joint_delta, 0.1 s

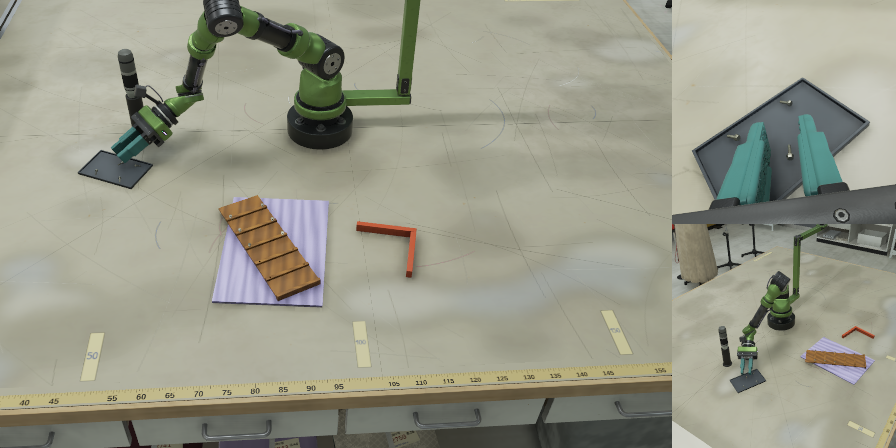R joints 53 50 -37 126 -10 -80 -125, 122 -485 37, 48 -76 -44, -85 -53 0, 26. Camera 1506 -97 1079, -73 7 -68, 8 100 2

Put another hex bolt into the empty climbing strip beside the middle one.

R501503502499502498499497
